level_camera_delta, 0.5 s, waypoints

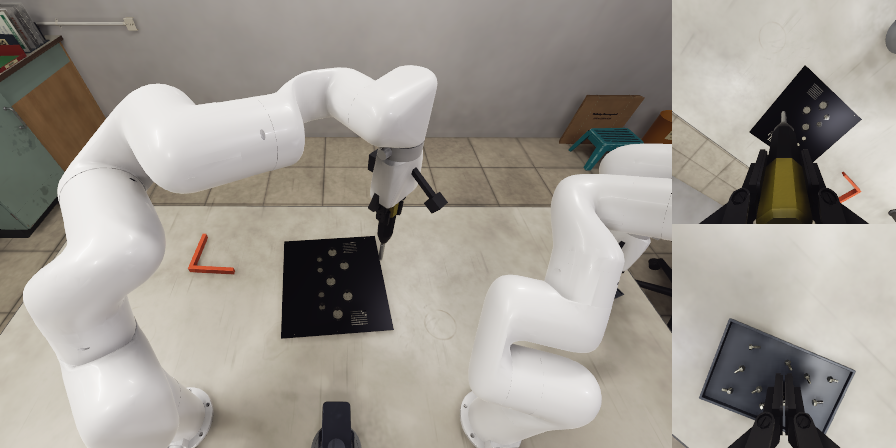R 722 770 503, -18 97 -17, -69 0 72, 2. L 112 488 471, 0 100 0, -71 0 -70, 33. Camera 806, 0 75 66, 100 0 0

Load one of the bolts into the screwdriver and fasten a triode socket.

R466431501504468516498 L500499500500500500467
